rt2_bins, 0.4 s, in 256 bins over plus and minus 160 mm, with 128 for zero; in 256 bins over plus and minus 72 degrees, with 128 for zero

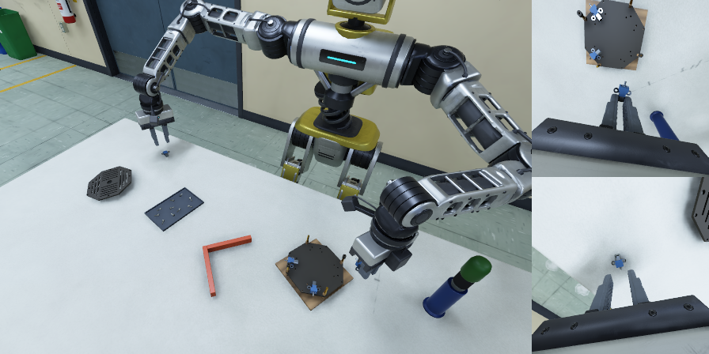R 278 -543 59, 0 0 -100, 87 -49 0, 27. L 482 226 141, 0 0 -100, -83 55 1, 11. Base. Camera 842 157 658, -66 -32 -68, -47 88 4

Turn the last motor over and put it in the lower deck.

0 128 128 123 128 128 128 192 97 70 101 128 128 88 255 128 128 128
